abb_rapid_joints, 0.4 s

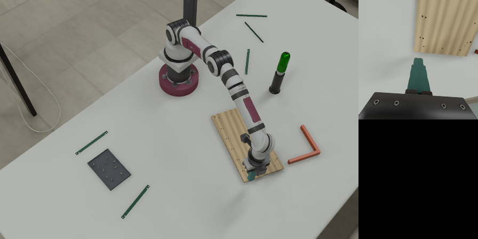R joints 17 64 51 -21 77 -15, 525 -162 64, 1 0 -100, 41 91 0, 0. Camera 769 -769 1345, -39 39 -83, 71 71 0
MoveAbsJ [17.3,63.5,51.3,-21.3,77.0,-14.8], vmax, fine, tool0;
g_MoveTo 0.0;

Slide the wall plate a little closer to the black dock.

MoveAbsJ [17.6,65.9,50.7,-20.5,74.1,-13.7], vmax, fine, tool0;
